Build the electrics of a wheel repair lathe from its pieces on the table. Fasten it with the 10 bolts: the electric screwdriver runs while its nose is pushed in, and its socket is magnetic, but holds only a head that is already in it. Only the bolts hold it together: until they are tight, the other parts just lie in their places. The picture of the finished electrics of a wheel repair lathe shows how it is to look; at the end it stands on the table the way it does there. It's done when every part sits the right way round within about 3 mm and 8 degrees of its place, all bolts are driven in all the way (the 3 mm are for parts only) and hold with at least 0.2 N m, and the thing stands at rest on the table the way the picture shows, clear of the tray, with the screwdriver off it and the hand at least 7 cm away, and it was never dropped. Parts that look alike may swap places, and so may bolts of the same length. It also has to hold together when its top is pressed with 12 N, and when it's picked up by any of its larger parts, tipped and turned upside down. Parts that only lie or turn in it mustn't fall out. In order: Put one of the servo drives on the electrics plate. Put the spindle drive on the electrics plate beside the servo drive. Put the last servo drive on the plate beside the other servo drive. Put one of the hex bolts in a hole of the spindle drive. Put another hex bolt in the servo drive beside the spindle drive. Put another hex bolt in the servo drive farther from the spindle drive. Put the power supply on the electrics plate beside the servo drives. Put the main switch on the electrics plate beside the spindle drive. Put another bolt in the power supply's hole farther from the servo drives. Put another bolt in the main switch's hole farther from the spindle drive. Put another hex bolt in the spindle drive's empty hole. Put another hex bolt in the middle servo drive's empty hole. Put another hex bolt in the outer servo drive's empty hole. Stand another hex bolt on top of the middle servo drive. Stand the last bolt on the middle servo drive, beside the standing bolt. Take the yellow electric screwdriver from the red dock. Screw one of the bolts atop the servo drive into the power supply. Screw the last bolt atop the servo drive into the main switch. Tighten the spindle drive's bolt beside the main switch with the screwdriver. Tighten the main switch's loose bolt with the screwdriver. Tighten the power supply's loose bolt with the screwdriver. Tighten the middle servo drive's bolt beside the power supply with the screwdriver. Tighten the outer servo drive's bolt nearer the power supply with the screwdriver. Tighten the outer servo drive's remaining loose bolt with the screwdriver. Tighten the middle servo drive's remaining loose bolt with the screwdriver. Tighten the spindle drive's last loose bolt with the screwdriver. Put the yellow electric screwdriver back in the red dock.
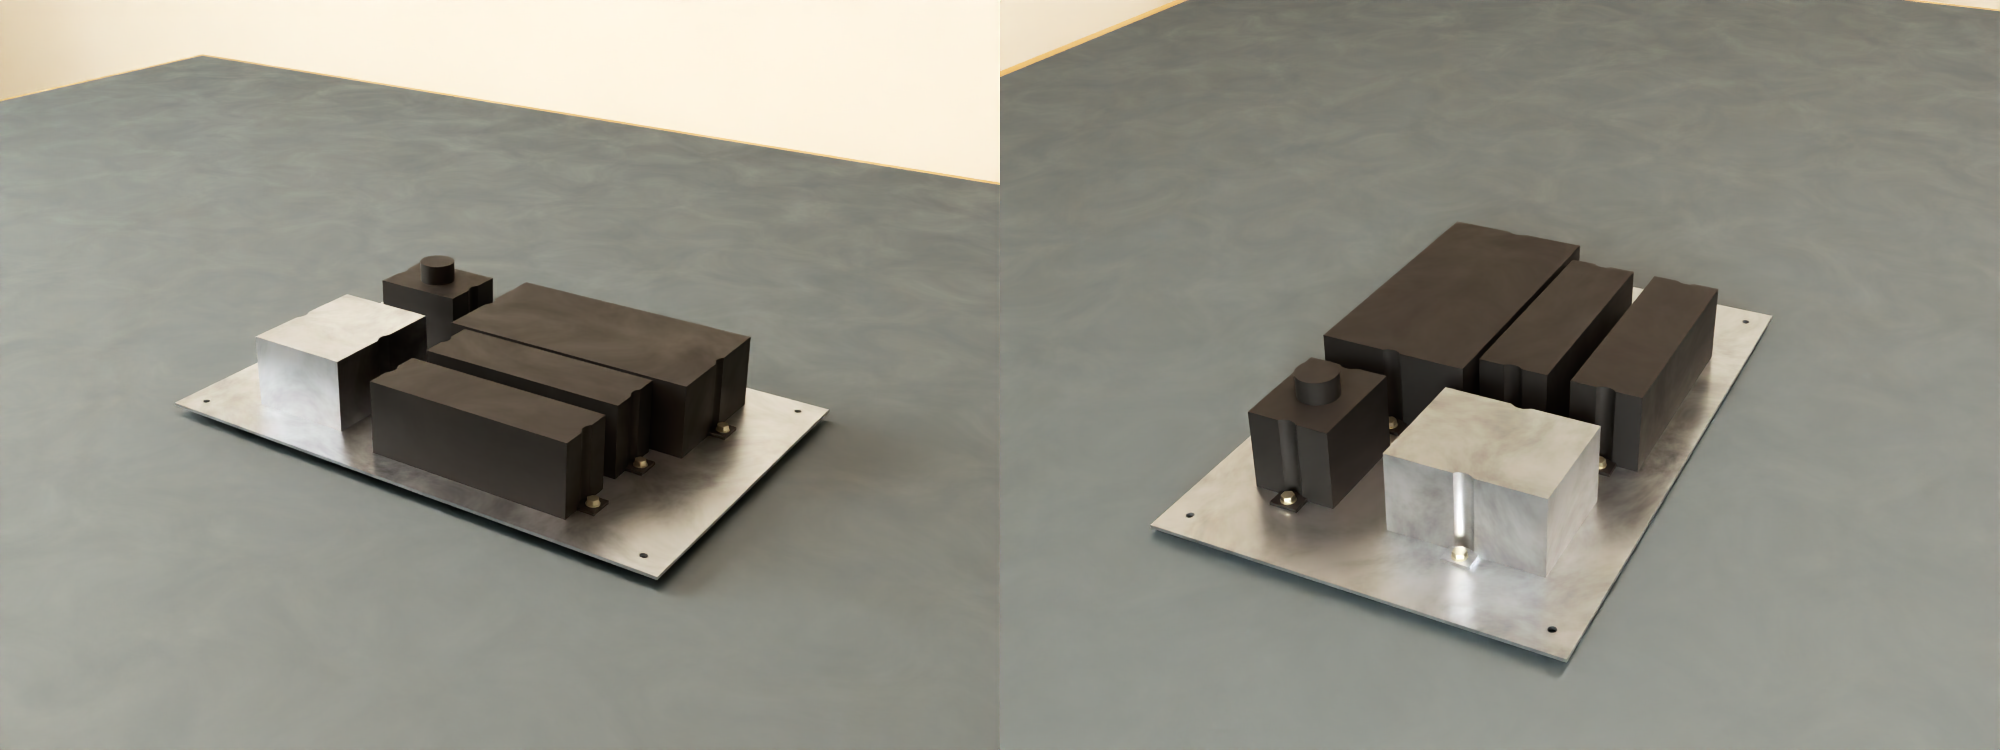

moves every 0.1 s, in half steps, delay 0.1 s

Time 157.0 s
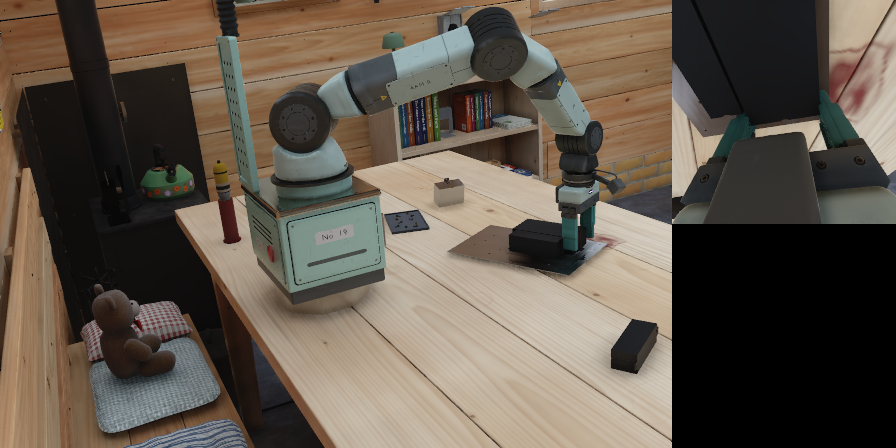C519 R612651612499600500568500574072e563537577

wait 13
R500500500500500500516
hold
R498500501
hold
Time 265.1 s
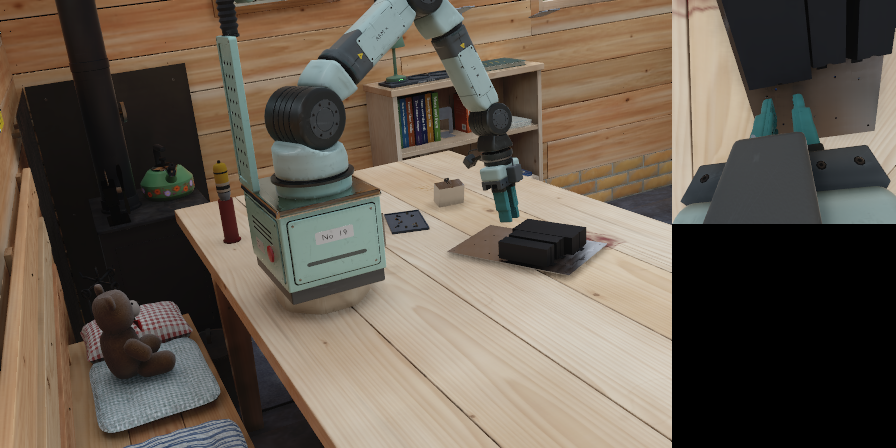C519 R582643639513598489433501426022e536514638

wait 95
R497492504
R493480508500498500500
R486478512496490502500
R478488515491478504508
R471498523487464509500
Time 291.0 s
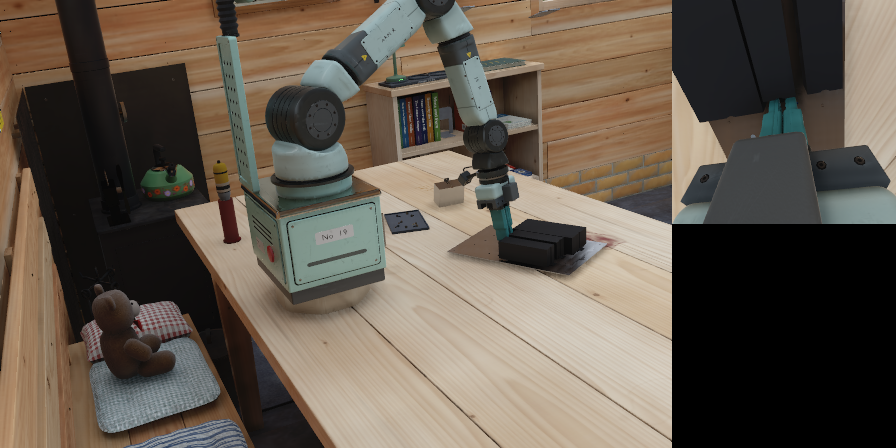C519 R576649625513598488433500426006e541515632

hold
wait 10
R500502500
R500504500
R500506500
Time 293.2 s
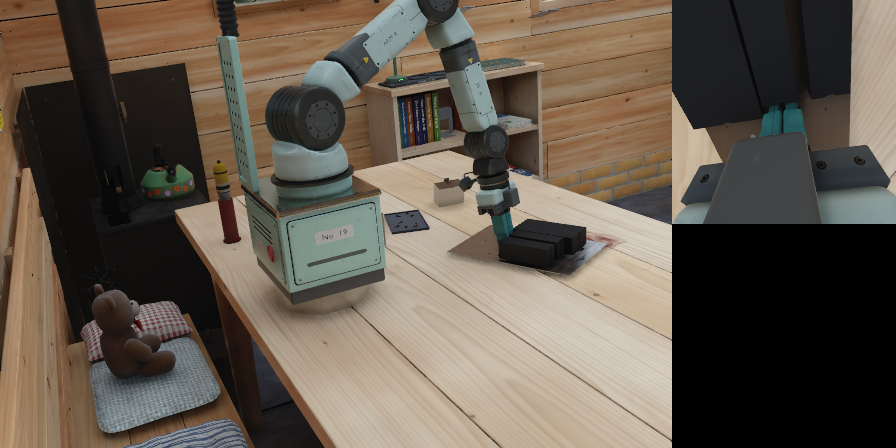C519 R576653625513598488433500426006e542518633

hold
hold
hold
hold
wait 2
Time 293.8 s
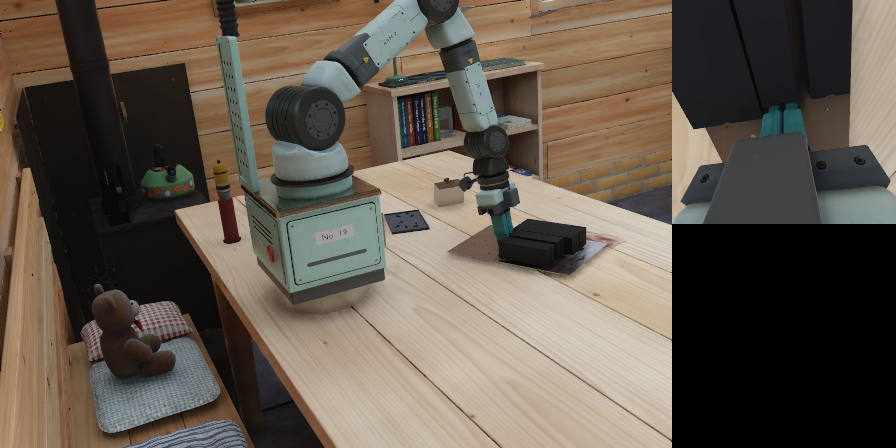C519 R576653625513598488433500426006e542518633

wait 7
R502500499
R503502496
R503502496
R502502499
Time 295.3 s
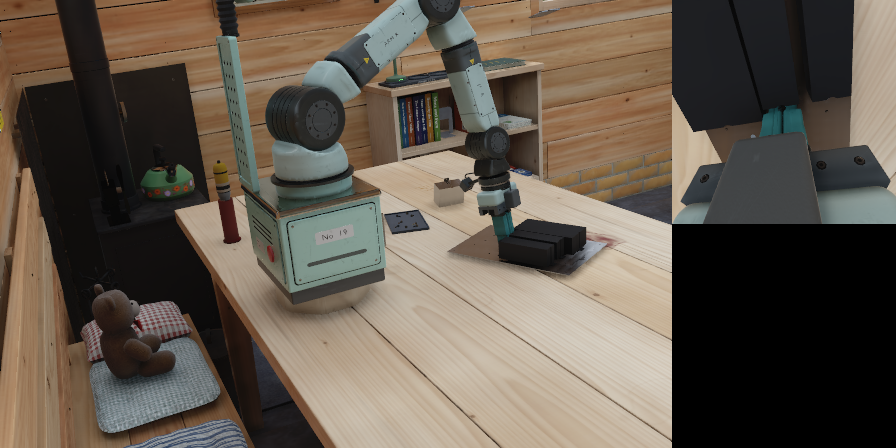C519 R577653625513598488433500426006e543518632

R501502502
R498502501
R498502501
R497502499
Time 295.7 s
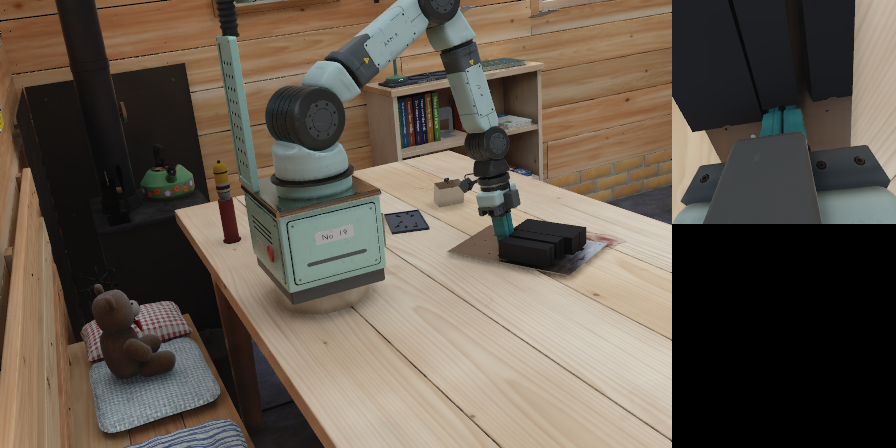C519 R576653625513598488433500426006e543518633

R499502498
R498504496
R501504497
hold
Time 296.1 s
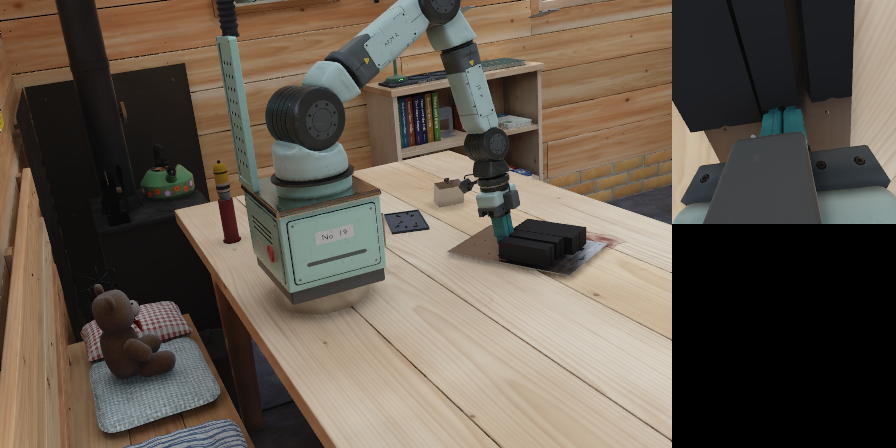C519 R576654625513598488433500426006e543519632

R503502496
hold
hold
R502502499
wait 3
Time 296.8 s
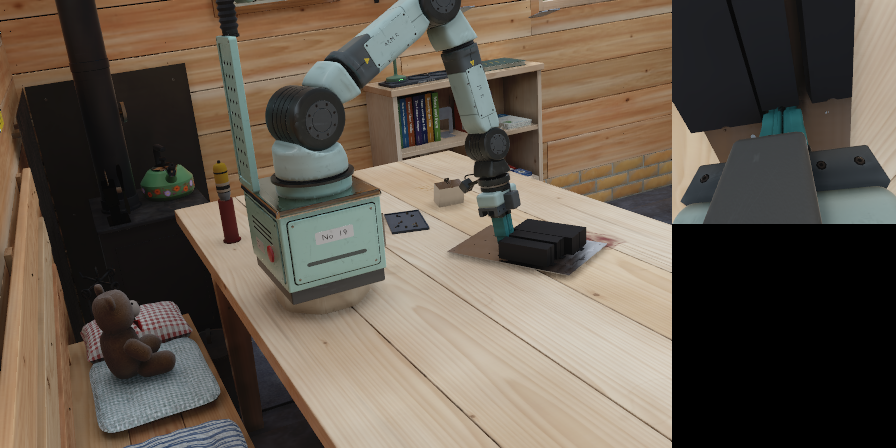C519 R576654625513598488433500426006e543519632

hold
hold
Re493504513
hold
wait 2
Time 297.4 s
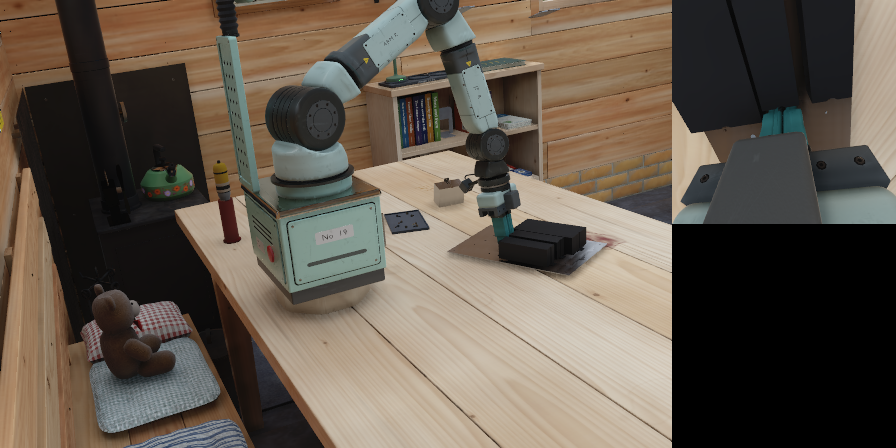C519 R576654625513598488433500426006e542519634

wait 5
R500502500
R498502501
hold
R499506503
R500500500
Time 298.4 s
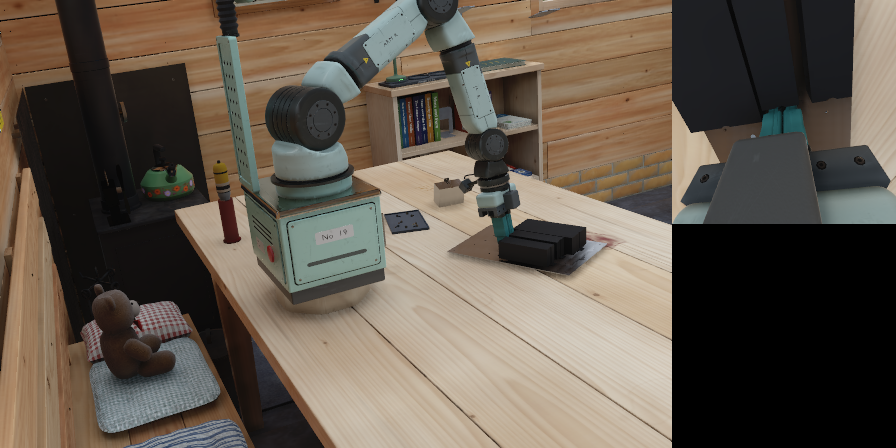C519 R576654625513598488433500426006e542519634

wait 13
R498500501500500500514
R499500503500500500504
R499498503
R498492501
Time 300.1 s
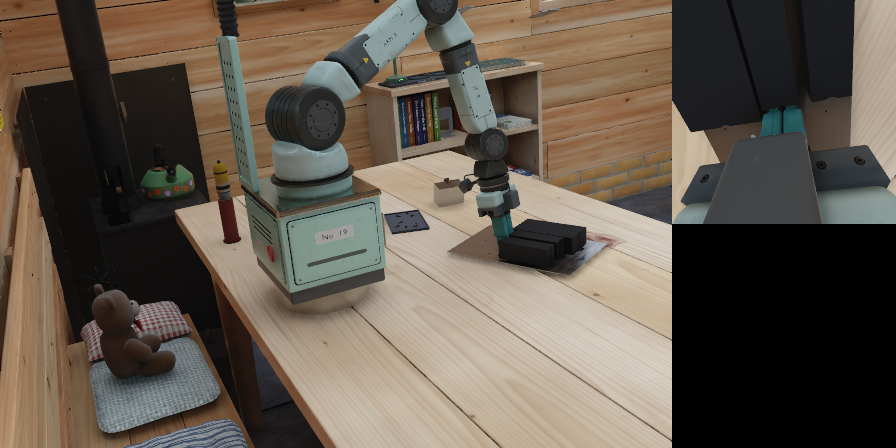C519 R576654625513598488433500426010e542519634

R496484502
R496474504
R494466505
R490464507
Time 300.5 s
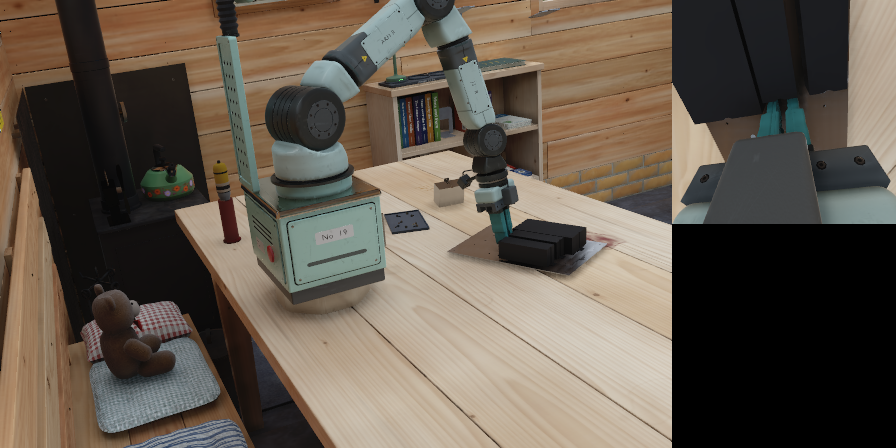C519 R576650626513598488433500426010e540516634

R492468506
R495482503
hold
hold
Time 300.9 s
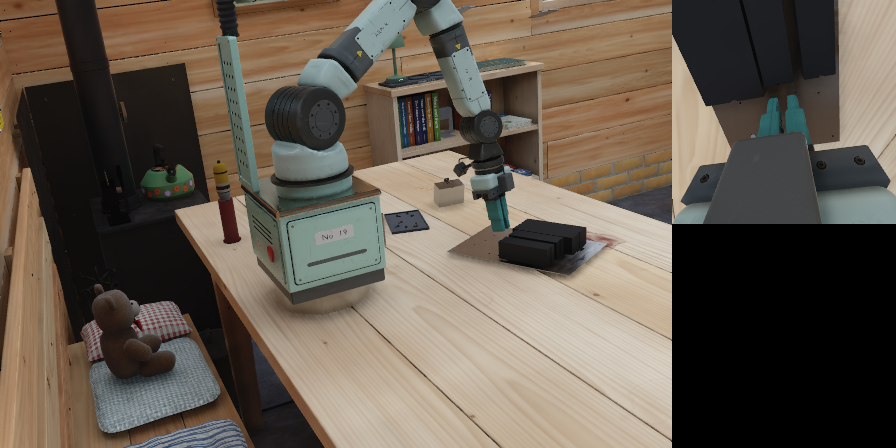C519 R574644627513598488433500426010e536510634

hold
hold
hold
hold
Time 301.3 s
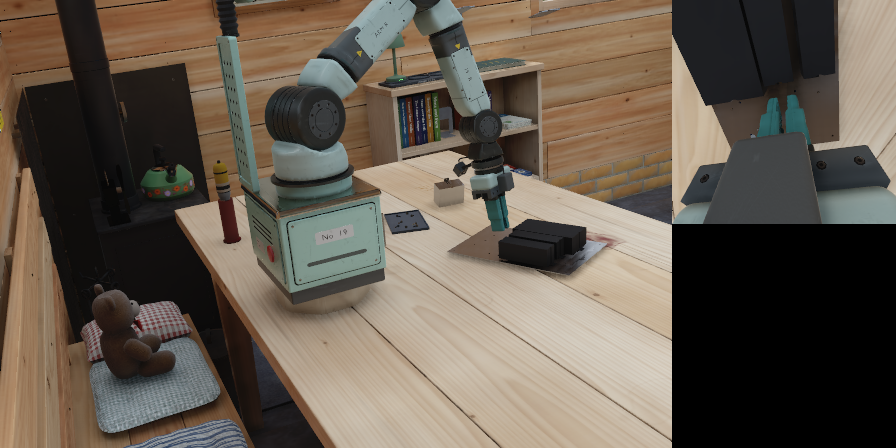C519 R574644627513598488433500426010e536510634

hold
hold
hold
hold
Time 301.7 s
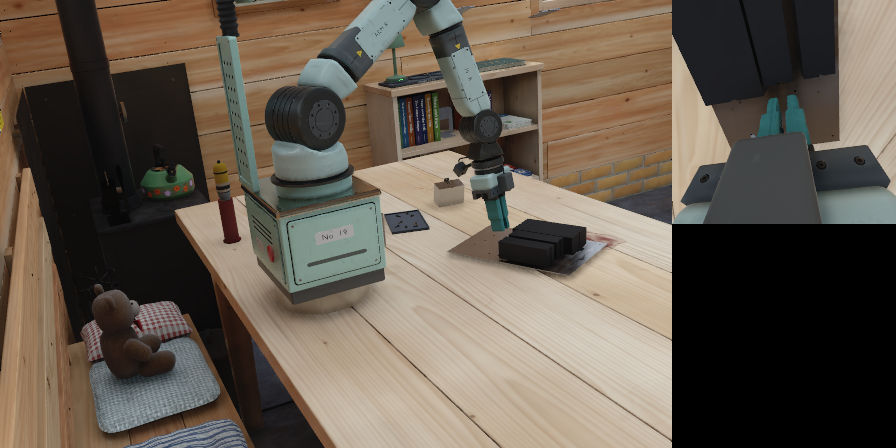C519 R574644627513598488433500426010e536510634

hold
hold
hold
hold
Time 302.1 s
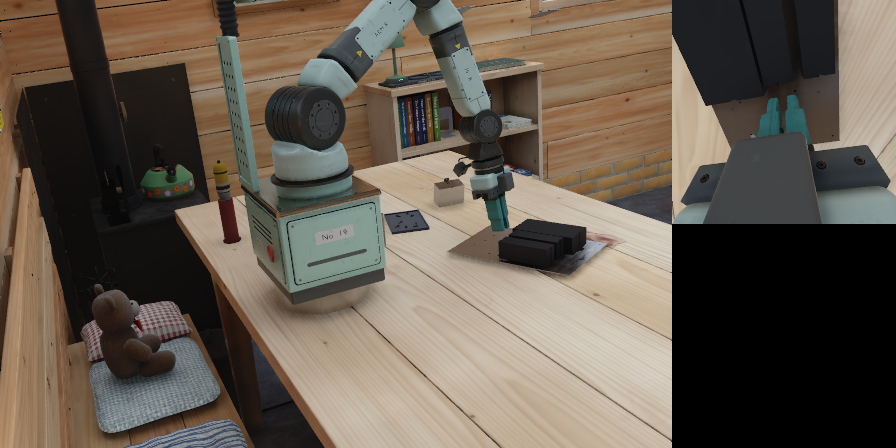C519 R574644627513598488433500426010e536510634

hold
hold
hold
hold
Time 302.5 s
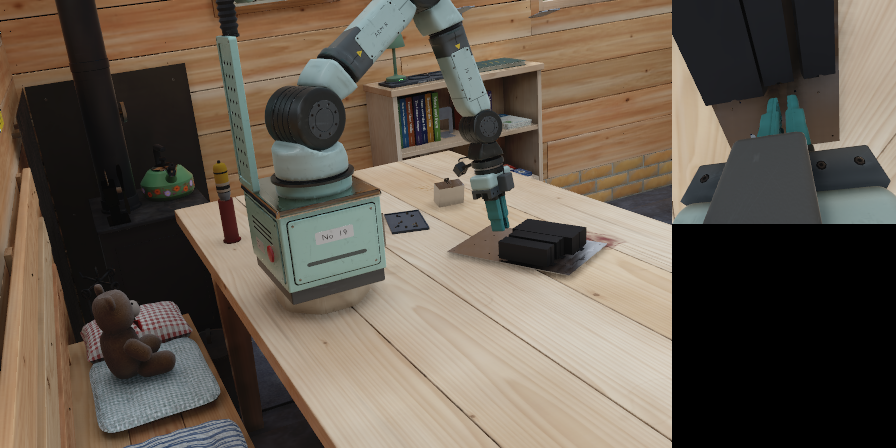C519 R574644627513598488433500426010e536510634

hold
hold
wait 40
R499494503
R494482510500498500500
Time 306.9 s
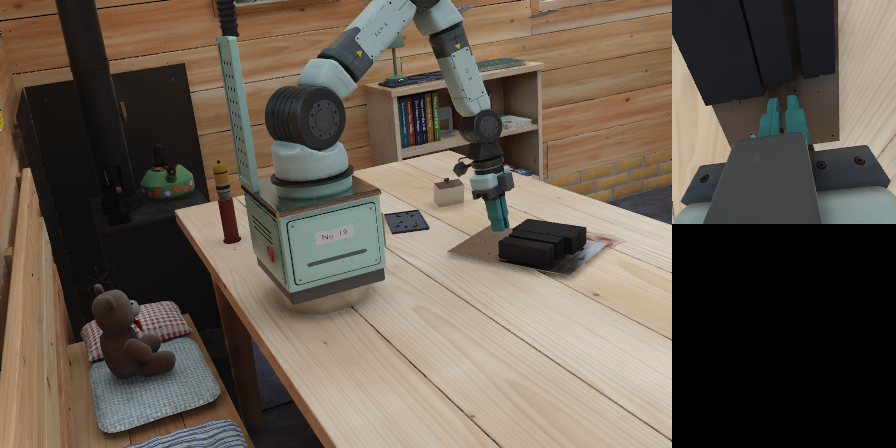C519 R574644627513598488433500426010e536510634

R487476518497490504500
R478484524496476509500
R470494535493460513520
R464498540488448517500
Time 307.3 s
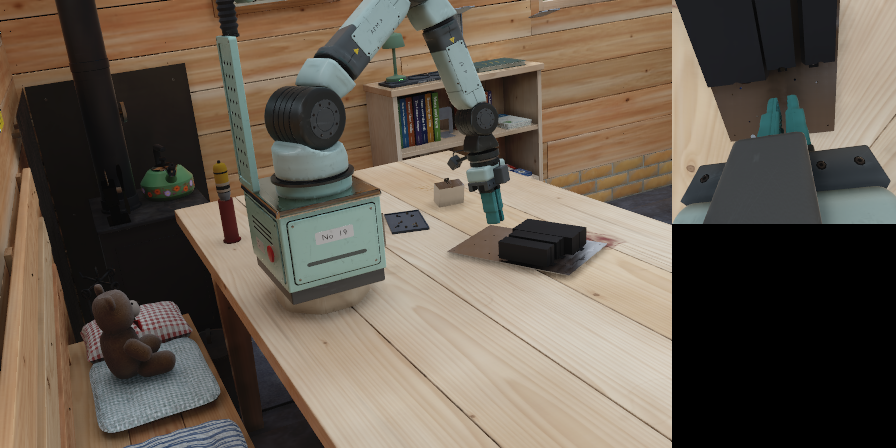C519 R571640631511599488440497420010e532507635

R460498545485440519500
R457500548485436519500
R456500551485436519500
R456500551483436520500
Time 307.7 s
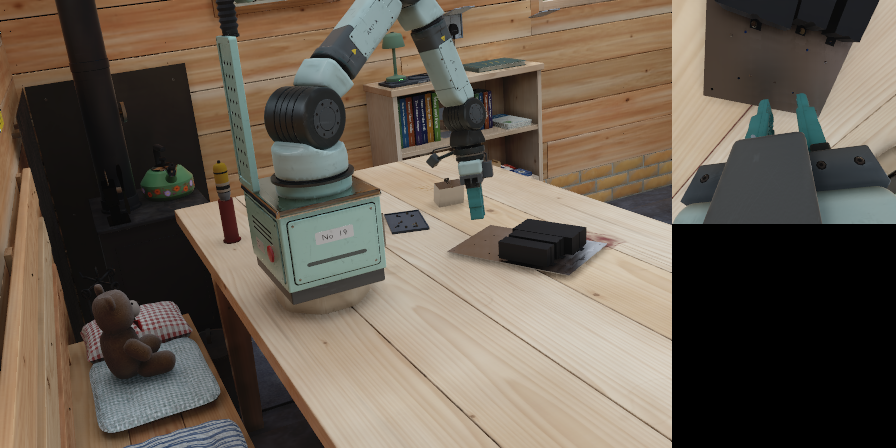C519 R562640640505598481481482403030e527508642

R460502549482438518500
R460504549482438518500
R459504547482438518500
R459504547479438517500
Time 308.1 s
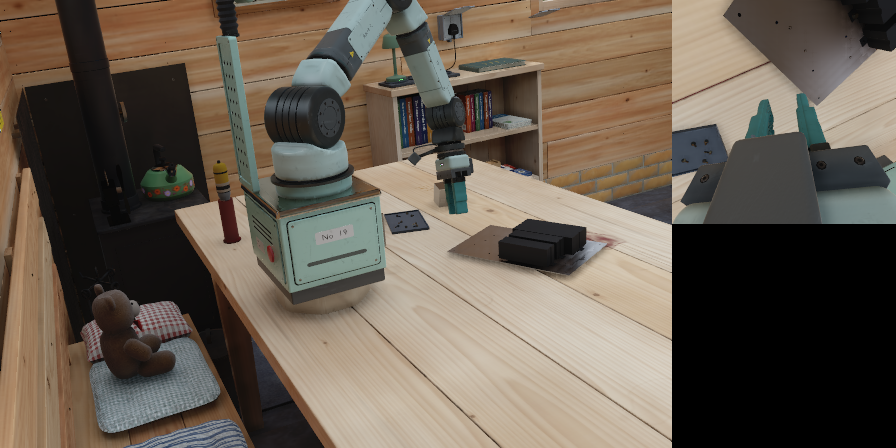C519 R553640652503595470531470410030e521511649

R461504546478438515500
R464504545478438513500
R464504545478438513500
R465502546475438512500
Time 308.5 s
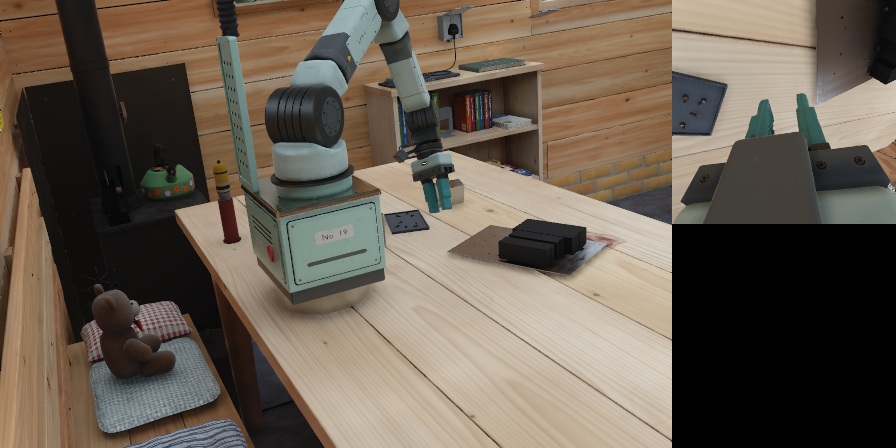C519 R544641662510590457572464441030e514516657

R465502546474438511500
R464506549472438512500
R465506551471440510500
R469504551470440506500
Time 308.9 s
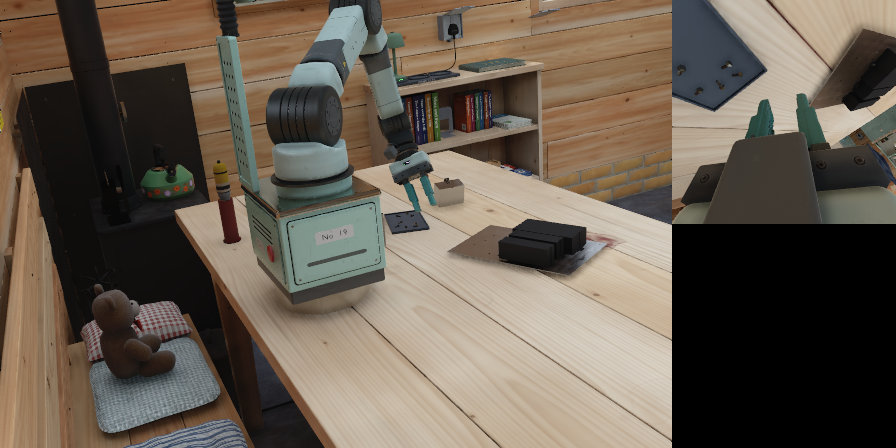C519 R537641671522583449592464482030e505523665

R470502553470438506500
R469504551469440504500
R466506553467442501500
R469506551468442498500
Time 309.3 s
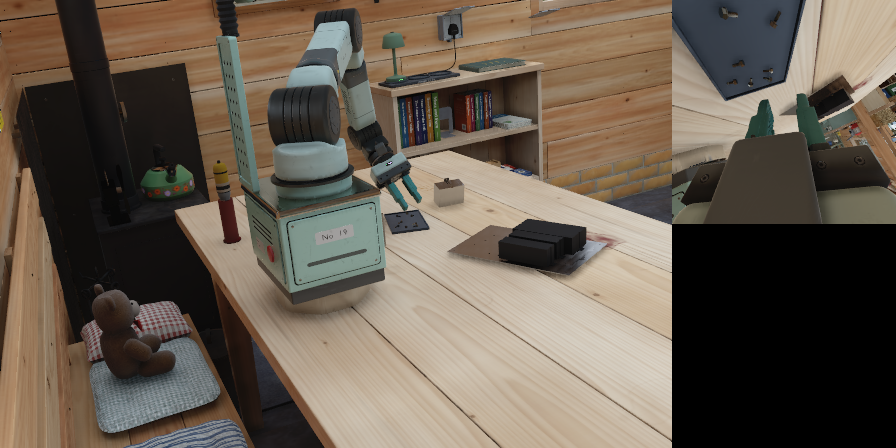C519 R529642684545571446588473539030e494532672

R471504550465442497500
R472502552464442495500
R472502547468448494500
R474504542471456492500
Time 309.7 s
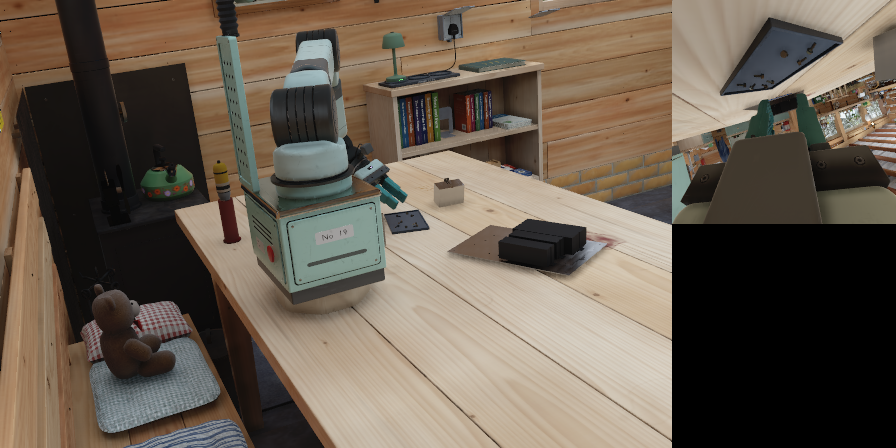C519 R523643695569557455562488578030e481542677

R480510532479468493500
R486518521488482495500
R494518510496492497500
R497512504
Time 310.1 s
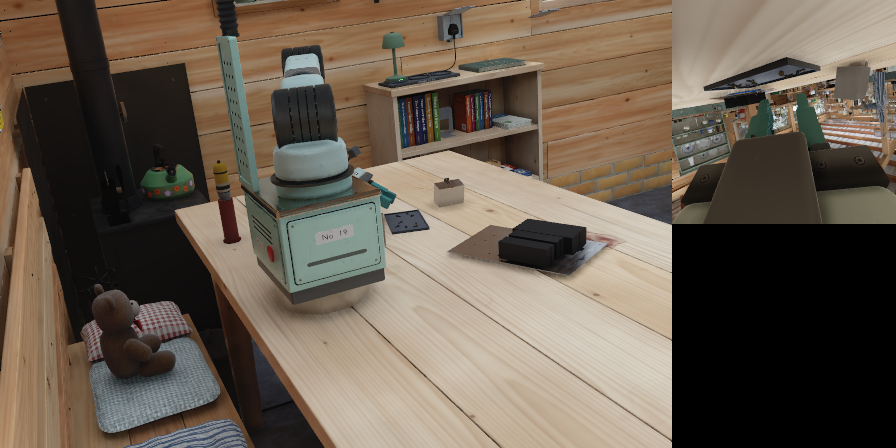C519 R518646702581546465540500592030e472550678

hold
R500500500500500500500
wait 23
R502500499500500500482
R504504498
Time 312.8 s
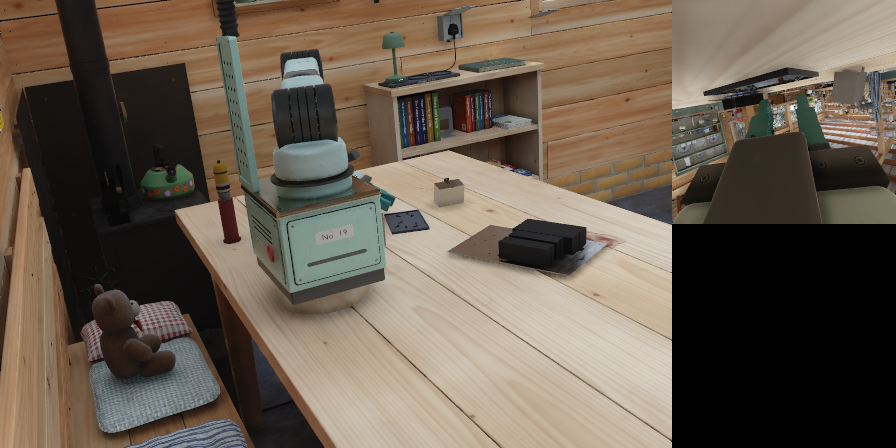C519 R518647702582546466539500592030e472551679

R504506500
R506508499500498500500
R505506497
R507504496
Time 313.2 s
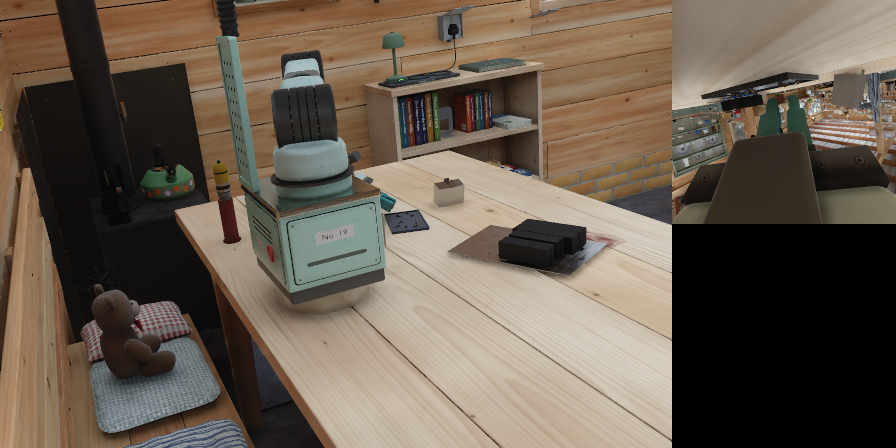C519 R519648702582546466538500593012e472552679

R508504498
R507506496500498500500
R505506497
R505506497
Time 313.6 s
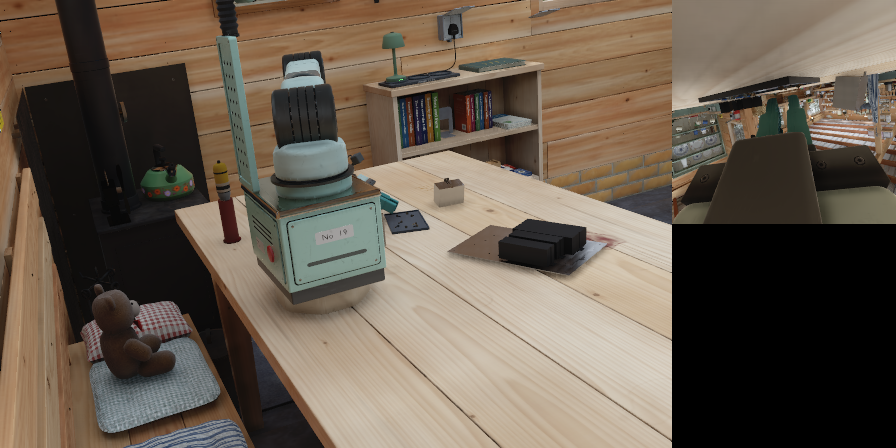C519 R521649701582546467537500593012e473553679

R506508499
R506508499500498500500
R506508499
R504508498
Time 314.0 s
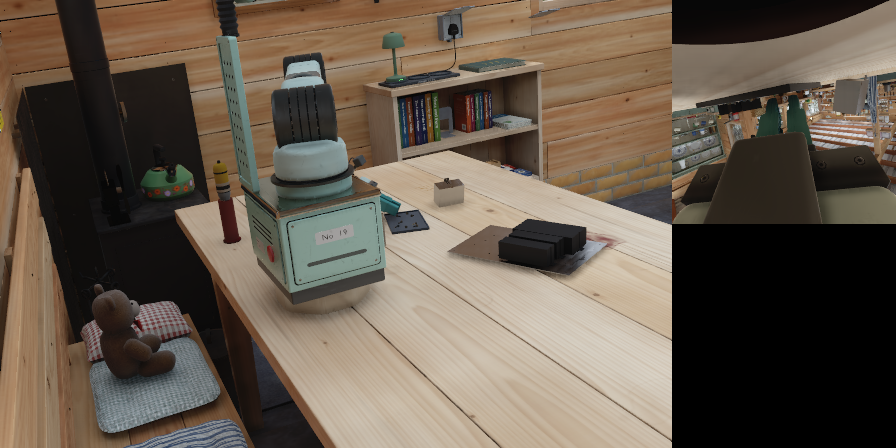C519 R522651701583546468536500593012e473554679

R502506499
R500506500
R500506500
R500506500
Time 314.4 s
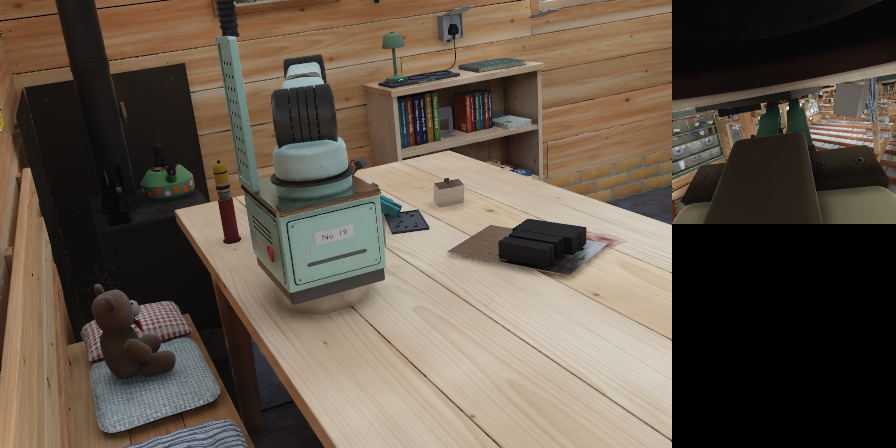C519 R522653701583546468536500593012e473555679

hold
R499500498
hold
R500500500
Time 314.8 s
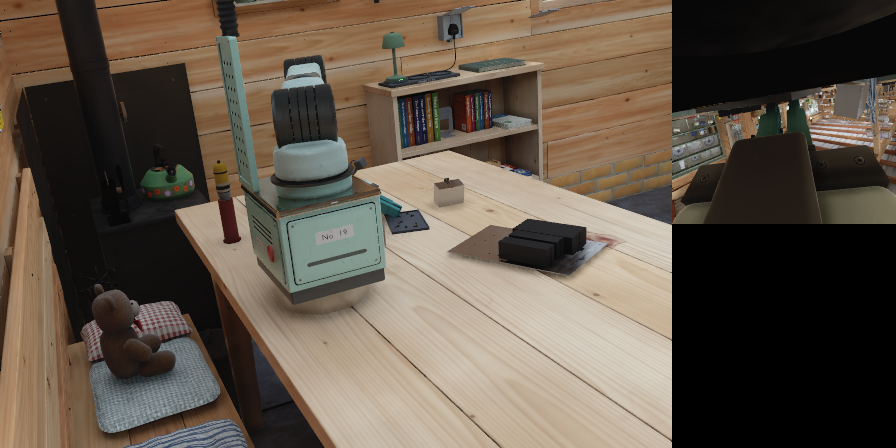C519 R522653701583546468536500593012e473555679

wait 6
R500500500500500500488
hold
hold
hold
hold
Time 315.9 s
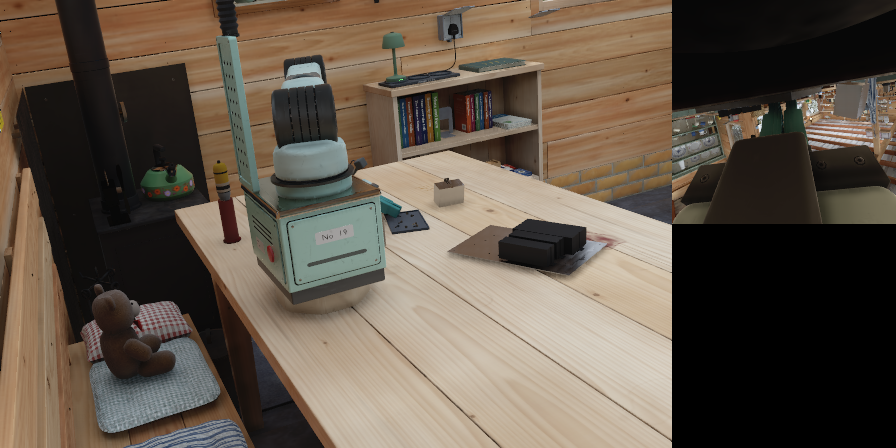C519 R522653701583546468536500593006e473555679

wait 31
R499498498
R503488492500504500500
R505480484501510502500
R510480471501526506500
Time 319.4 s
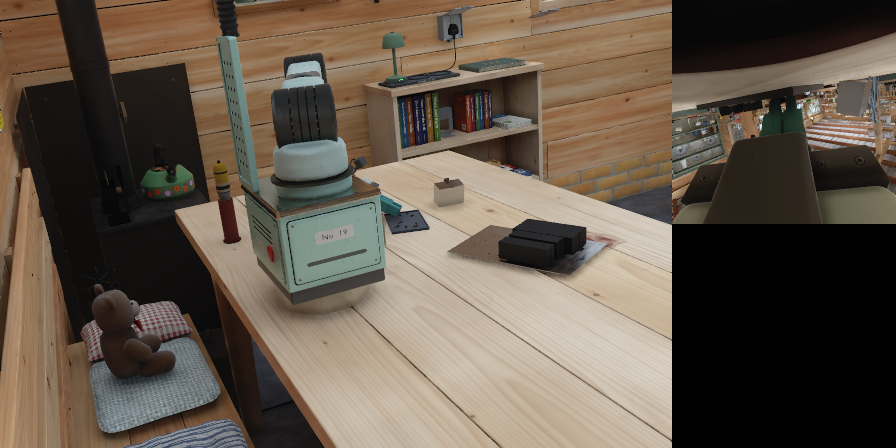C519 R523651700582546466538500592006e474554679

R514484457500542509500
R519488448502554508500
R521490443505564506500
R520492441507566505500
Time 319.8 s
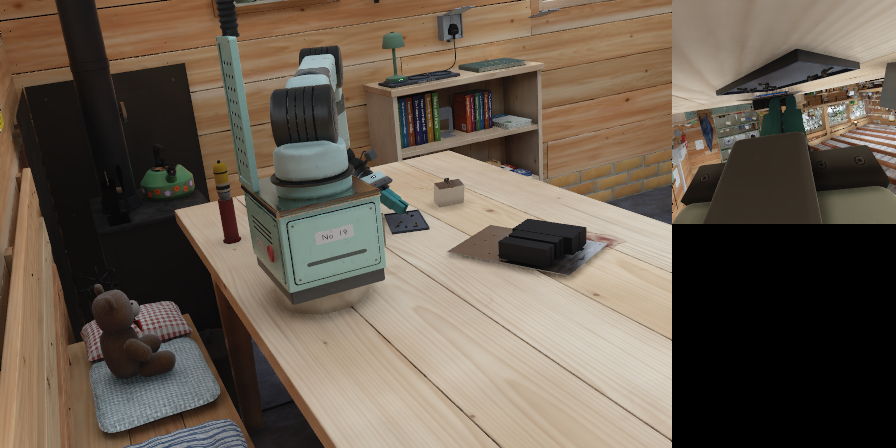C519 R525648691567551446562501579006e483550678

R520494441511568504500
R517494445511566499500
R518494446512566496500
R519494444514566493500
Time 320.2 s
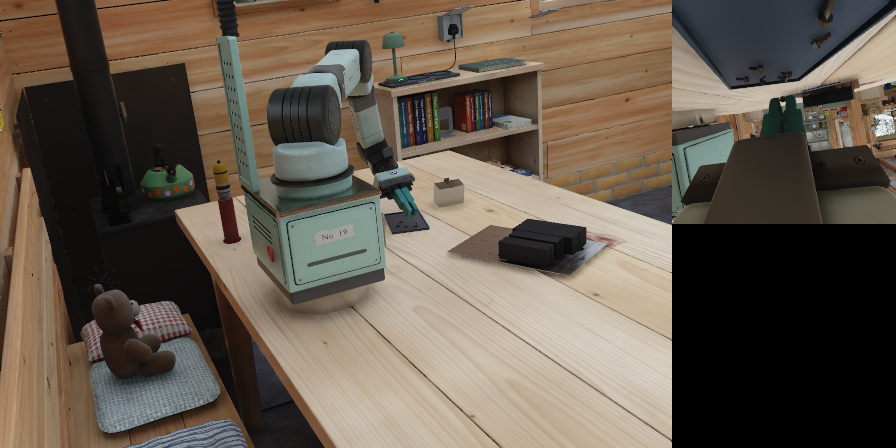C519 R530646678528557423594498533006e500549675

R518496446516564492500
R519498448516566488500
R520498450517564485500
R523498448518562482500
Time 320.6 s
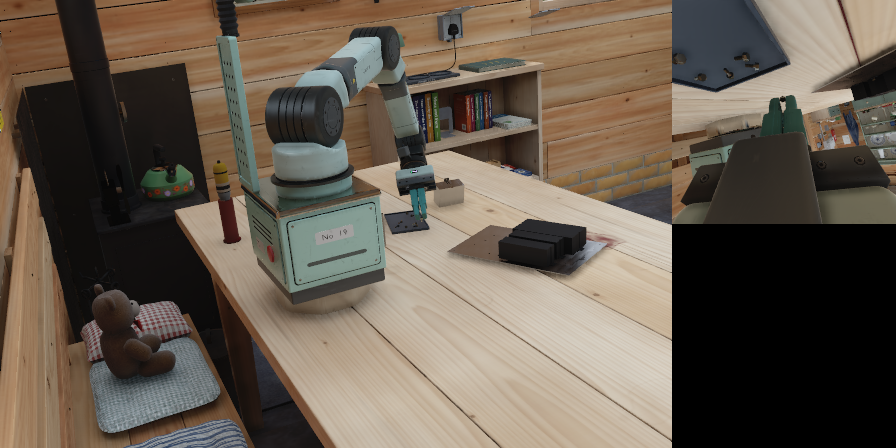C519 R534646666494566425598489482006e515542668

R523498453517560480500
R525496452516562479500
R524496454515560477500
R527498455516560474500
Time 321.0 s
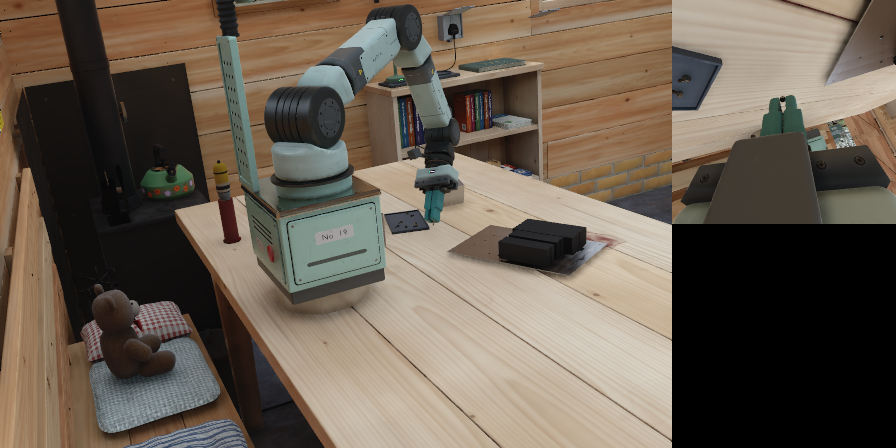C519 R539645655474577442576480439006e526532658

R530500456515558472500
R531498455514558469500
R531496455512558470500
R533496454512558470500
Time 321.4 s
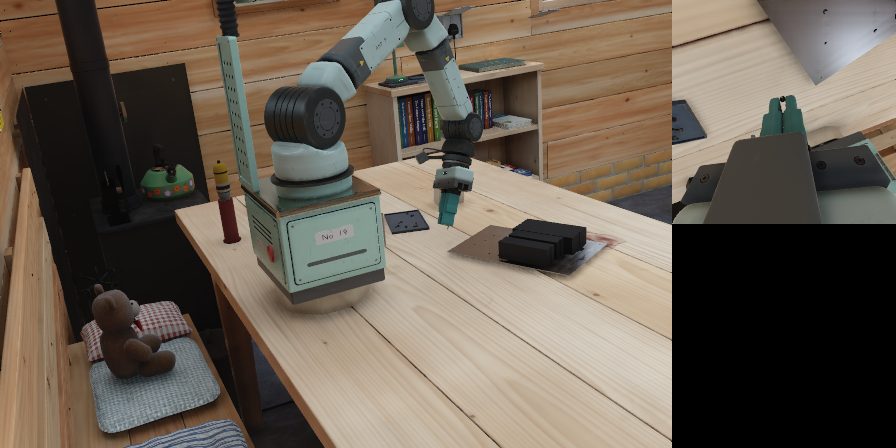C519 R546645646471589464536475410006e532521648

R534498452510558466500
R537498453509556464500
R538500454509554464500
R539498456507554465500
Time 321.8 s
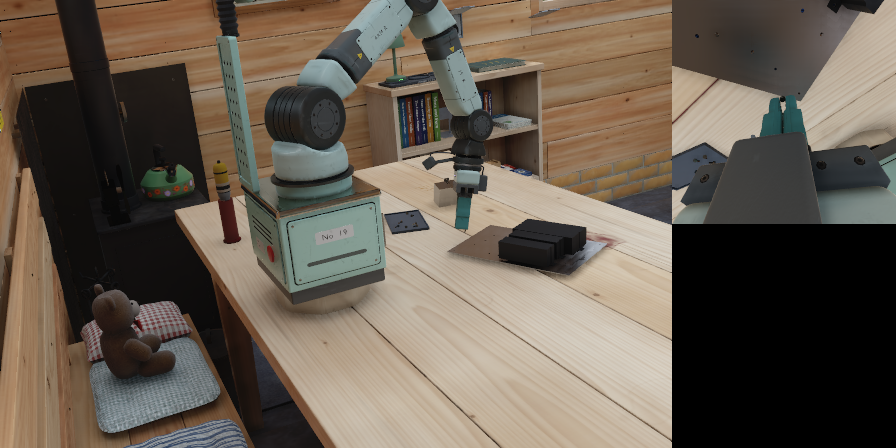C519 R554644635484597482488480403006e534513639

R538496454505556464500
R536498455505552464500
R534502456504548467500
R529504463502536477500
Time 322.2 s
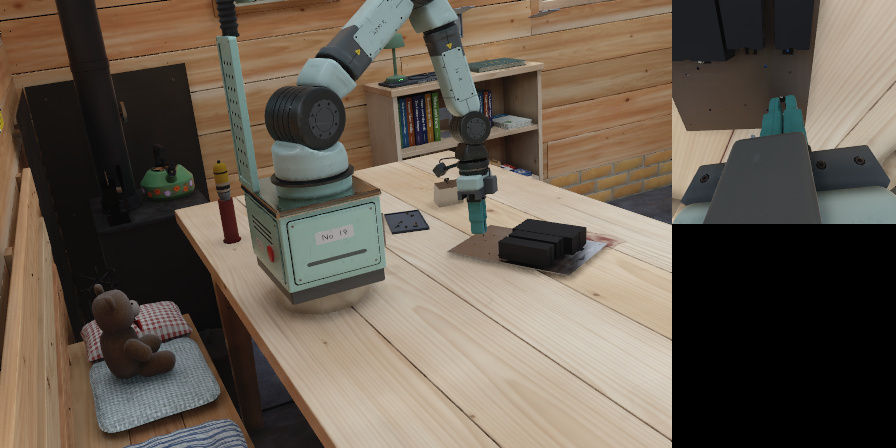C519 R562644625505599488446493416006e534508634

R522510469501524484500
R517520476500512491500
R515528481
R509518491
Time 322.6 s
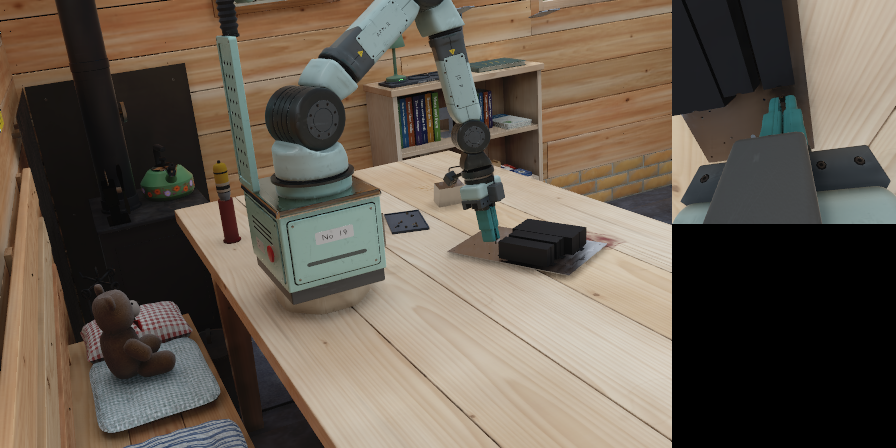C519 R567647618513598487432500426006e538510631

R504506498
hold
hold
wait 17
R502504499
